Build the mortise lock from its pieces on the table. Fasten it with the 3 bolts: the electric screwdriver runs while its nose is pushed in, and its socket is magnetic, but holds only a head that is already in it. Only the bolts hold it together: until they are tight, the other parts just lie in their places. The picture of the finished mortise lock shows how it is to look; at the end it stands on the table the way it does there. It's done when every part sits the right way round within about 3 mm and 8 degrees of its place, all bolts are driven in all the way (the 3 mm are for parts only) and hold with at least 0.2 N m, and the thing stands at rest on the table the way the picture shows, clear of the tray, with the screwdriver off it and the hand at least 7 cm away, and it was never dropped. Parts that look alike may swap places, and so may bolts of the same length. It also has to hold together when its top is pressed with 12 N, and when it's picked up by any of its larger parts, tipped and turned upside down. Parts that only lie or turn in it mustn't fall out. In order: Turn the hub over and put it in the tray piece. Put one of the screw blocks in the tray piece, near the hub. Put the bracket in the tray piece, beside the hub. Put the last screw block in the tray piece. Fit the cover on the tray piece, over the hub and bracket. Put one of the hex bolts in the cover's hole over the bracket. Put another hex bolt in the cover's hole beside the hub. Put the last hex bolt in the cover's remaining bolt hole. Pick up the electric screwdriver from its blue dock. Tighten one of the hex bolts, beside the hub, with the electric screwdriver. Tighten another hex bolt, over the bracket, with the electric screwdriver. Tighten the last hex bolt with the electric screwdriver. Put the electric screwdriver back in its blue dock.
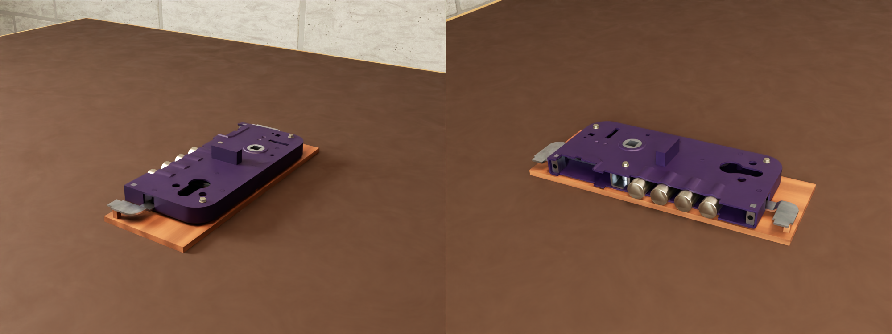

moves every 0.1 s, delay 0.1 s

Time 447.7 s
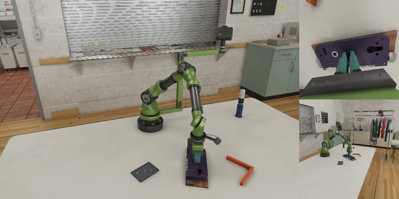C524 R554676456506599509481510402011e547579518

hold
R500509500501500498500
hold
hold
R500509500502501499500
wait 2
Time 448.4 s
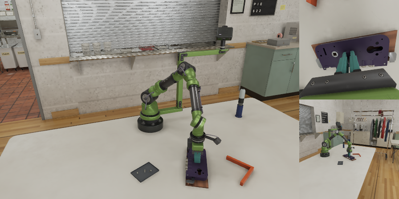C524 R554675456507599509481510402011e547579518

hold
hold
Re483494487
hold
hold
